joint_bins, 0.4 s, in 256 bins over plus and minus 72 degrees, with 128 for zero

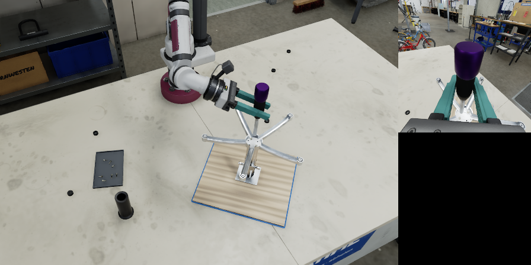R joints 21 24 108 59 78 30, 482 47 298, 53 76 -37, 82 -57 1, 31. Camera 1041 -421 1014, -59 28 -75, 43 90 0

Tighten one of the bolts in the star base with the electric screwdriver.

128 129 129 129 128 126 1
